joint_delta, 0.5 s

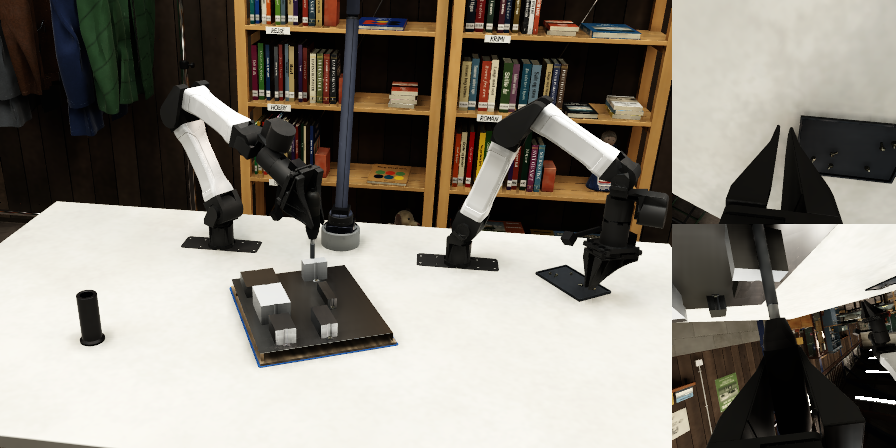R joints 57 -34 142 8 90 0, 239 -28 159, 50 75 -43, -83 55 0, 33. L joints -68 18 100 61 83 48, 230 579 56, 12 -2 -99, -90 -43 -10, 10. Camera 1689 208 791, -91 -12 -40, -14 99 2

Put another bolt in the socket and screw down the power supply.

R500500500500500500490 L392533486495560445500
